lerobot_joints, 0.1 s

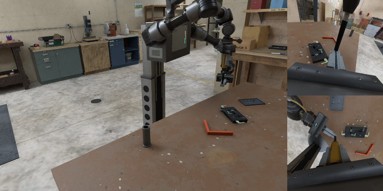R joints 117 -2 -108 98 -68 24 131, 466 10 306, 0 0 -100, 87 -50 0, 28. L joints 57 41 -100 106 4 10 -126, 464 20 149, 17 -96 -21, -99 -17 0, 3. Torso joints 764. Base. Camera 857 -1283 624, -60 70 -39, 77 63 -5
{"right_j1.pos": 117.2, "right_j2.pos": -1.8, "right_j3.pos": -107.7, "right_j4.pos": 98.4, "right_j5.pos": -67.7, "right_j6.pos": 24.1, "right_j7.pos": 130.8, "right_grip.pos": 25, "left_j1.pos": 57.4, "left_j2.pos": 40.9, "left_j3.pos": -100.5, "left_j4.pos": 106.1, "left_j5.pos": 4.4, "left_j6.pos": 9.8, "left_j7.pos": -126.1, "left_grip.pos": 2, "t1.pos": 763.6, "forward.pos": 0.0, "left.pos": 0.0, "turn_left.pos": 0.0}

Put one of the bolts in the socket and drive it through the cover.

{"right_j1.pos": 117.4, "right_j2.pos": -1.7, "right_j3.pos": -107.6, "right_j4.pos": 98.4, "right_j5.pos": -67.8, "right_j6.pos": 24.3, "right_j7.pos": 130.8, "right_grip.pos": 0, "left_j1.pos": 57.4, "left_j2.pos": 40.9, "left_j3.pos": -100.5, "left_j4.pos": 106.1, "left_j5.pos": 4.3, "left_j6.pos": 9.7, "left_j7.pos": -126.1, "left_grip.pos": 0, "t1.pos": 763.7, "forward.pos": 0.0, "left.pos": 0.0, "turn_left.pos": 0.0}
